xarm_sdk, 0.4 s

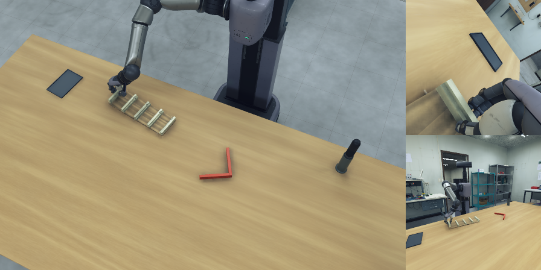R 513 -441 33, 0 0 -100, 1 -100 0, 10, tips 13 27 105, 18 51 105, 3 50 105, -11 47 102. Base. Camera 1412 423 1552, -48 -23 -85, -42 91 -1
arm.set_servo_cartesian([512.7, -440.7, 33.4, 179.8, -0.3, 0.8])
arm.set_gripper_position(109)
arm.move_thumb(12.8, 27.5, 104.8)
arm.move_index(17.6, 51.1, 105.3)
arm.move_middle(3.3, 49.6, 105.2)
arm.move_ring(-10.9, 46.6, 102.2)
base.move(0.0, 0.0, 0.0)

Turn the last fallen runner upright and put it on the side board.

arm.set_servo_cartesian([513.2, -441.0, 26.3, 179.8, -0.3, 0.8])
arm.set_gripper_position(0)
arm.move_thumb(12.2, 39.3, 101.5)
arm.move_index(17.0, 44.1, 103.5)
arm.move_middle(3.5, 48.6, 105.0)
arm.move_ring(-10.6, 44.0, 101.3)
base.move(-0.2, -0.2, 0.0)
